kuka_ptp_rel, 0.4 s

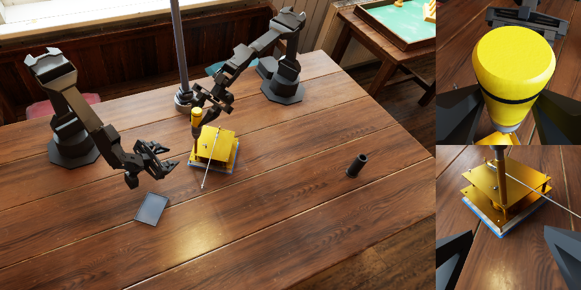R joints 22 6 119 65 65 -117, 333 -181 134, -18 81 -56, 97 23 0, 59. L joints 66 17 78 1 34 -1, 305 -80 242, 31 -71 -63, -91 -40 1, 33. Camera 937 -359 1001, -54 31 -78, 42 91 7

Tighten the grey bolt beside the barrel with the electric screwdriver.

L: GRIP(22.5)
